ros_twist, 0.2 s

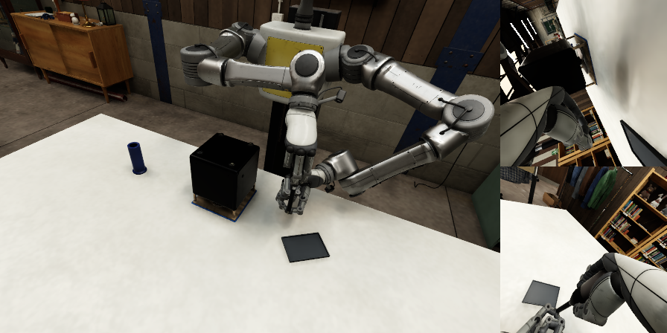R 635 204 221, 0 -1 -100, 95 30 0, 27, tips 15 27 134, 26 70 135, 7 70 135, -12 47 60. L 633 204 82, 96 9 -27, -10 99 -4, 0, tips 19 -44 122, 20 -56 123, 7 -48 70, -11 -46 62. Base. Camera 1117 276 599, -73 -30 -62, -43 90 7

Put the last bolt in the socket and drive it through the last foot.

right_twist: {linear: {x: -0.003, y: 0.001, z: 0.026}, angular: {x: 0.01, y: 0.01, z: -0.04}}
right_gripper: {position: 0.012}
right_thumb: {thumb_x: 0.000, thumb_y: 0.000, thumb_z: 0.000}
right_index: {index_x: 0.000, index_y: 0.000, index_z: 0.000}
right_middle: {middle_x: 0.000, middle_y: 0.000, middle_z: 0.000}
right_ring: {ring_x: 0.000, ring_y: 0.000, ring_z: 0.000}
left_twist: {linear: {x: 0.000, y: 0.000, z: 0.000}, angular: {x: 0.00, y: 0.00, z: 0.00}}
left_gripper: {position: 0.000}
left_thumb: {thumb_x: 0.000, thumb_y: 0.000, thumb_z: 0.000}
left_index: {index_x: 0.000, index_y: 0.000, index_z: 0.000}
left_middle: {middle_x: 0.000, middle_y: 0.000, middle_z: 0.000}
left_ring: {ring_x: 0.000, ring_y: 0.000, ring_z: 0.000}
cmd_vel: {linear: {x: 0.000, y: 0.000}, angular: {z: 0.00}}
